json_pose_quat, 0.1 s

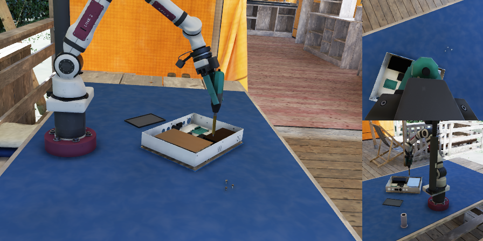R 485 -30 210, 41 -24 -88, -48 -88 1, 34. Camera 282 -1167 557, 7 93 -35, 100 -5 8
{"arm": {"position": [0.485, -0.030, 0.210], "rotation": [0.067, 0.940, -0.239, 0.233], "gripper": 0.034}}

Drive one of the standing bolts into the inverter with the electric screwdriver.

{"arm": {"position": [0.462, 0.012, 0.200], "rotation": [0.058, 0.949, -0.206, 0.231], "gripper": 0.000}}
